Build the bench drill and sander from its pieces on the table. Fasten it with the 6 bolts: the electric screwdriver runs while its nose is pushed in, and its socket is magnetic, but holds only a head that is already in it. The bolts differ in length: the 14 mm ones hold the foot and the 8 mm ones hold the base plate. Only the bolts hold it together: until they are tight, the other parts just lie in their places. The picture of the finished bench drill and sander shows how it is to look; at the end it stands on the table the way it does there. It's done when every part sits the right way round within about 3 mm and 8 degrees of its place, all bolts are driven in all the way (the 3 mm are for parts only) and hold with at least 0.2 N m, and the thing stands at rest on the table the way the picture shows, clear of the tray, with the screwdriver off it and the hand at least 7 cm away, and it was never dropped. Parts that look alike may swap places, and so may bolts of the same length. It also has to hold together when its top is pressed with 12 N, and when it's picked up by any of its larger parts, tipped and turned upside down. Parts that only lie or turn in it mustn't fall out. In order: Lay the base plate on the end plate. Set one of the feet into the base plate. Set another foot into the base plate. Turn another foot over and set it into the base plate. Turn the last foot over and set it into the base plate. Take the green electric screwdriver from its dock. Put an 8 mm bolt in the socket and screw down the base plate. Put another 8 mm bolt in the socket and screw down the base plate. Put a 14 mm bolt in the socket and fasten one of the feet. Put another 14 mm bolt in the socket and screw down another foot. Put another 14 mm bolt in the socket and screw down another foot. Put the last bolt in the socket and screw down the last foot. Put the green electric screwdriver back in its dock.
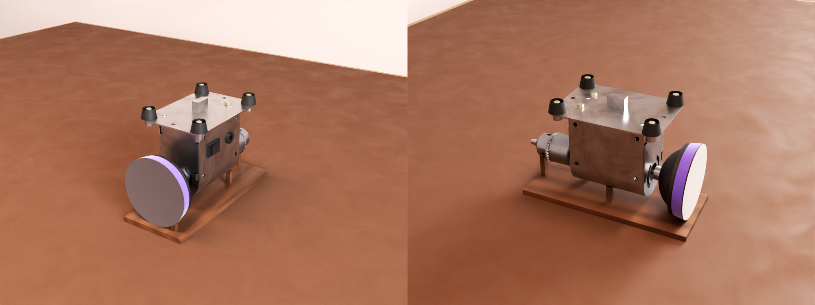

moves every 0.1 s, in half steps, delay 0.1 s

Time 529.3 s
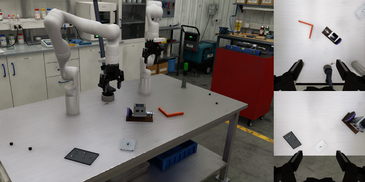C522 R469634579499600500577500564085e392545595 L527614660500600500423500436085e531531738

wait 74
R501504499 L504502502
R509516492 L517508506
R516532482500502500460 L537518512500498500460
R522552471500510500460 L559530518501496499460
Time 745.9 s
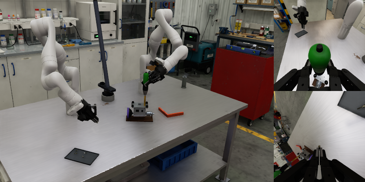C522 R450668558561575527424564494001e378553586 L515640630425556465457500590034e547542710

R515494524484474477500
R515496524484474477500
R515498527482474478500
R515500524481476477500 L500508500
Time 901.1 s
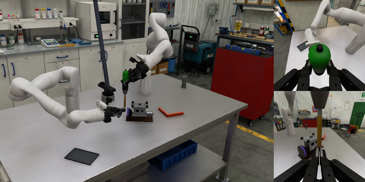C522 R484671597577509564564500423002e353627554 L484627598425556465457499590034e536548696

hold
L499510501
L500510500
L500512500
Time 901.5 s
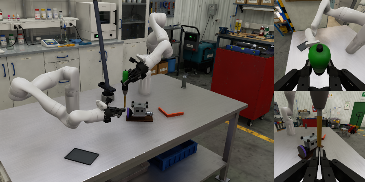C522 R484672597577509563564500423002e353627554 L484628598425556465457499591034e535548696

L500512500
L497512500
hold
hold
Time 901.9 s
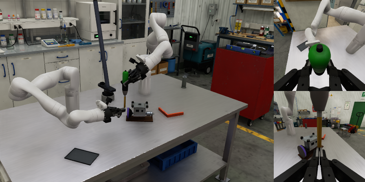C522 R484672597577510563564500423002e353627554 L484628598425556465457499590034e535548696

L501504501
L503498500
L503498500
hold
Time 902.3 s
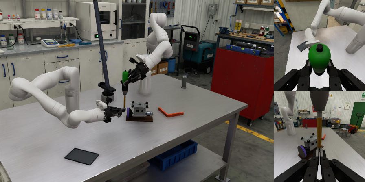C522 R484671597577509564564500423001e353627554 L484628598424555465457499591034e536548696

R499500499
hold
hold
hold
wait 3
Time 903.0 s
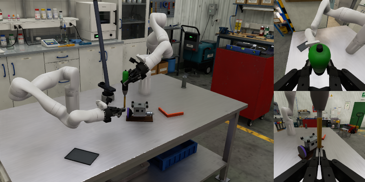C522 R484671597577509564564500423001e353627554 L484628598424555465458499591034e536548696

L500500500
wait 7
L501502501
L501504501
L501506501
L501508499
L500508500
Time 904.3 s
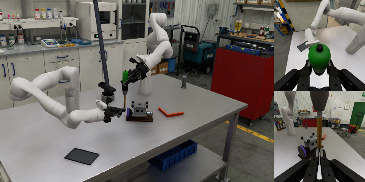C522 R484671597577509564564500423001e353627554 L484628598424555465458500591034e536548696

L500508500
hold
L500508500
L499508499
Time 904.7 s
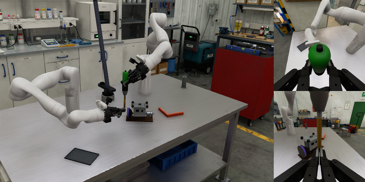C522 R484671597577509563564500423001e353627554 L484629598424555465458500591034e536548696

hold
L500508500
hold
L500502500
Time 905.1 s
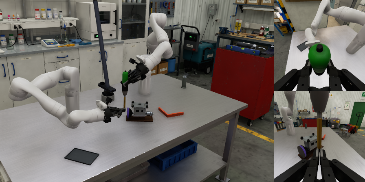C522 R484671597577509563564500423002e353627554 L484629598424555465457500590034e536548695

L503496500
L501496501
hold
L500500500
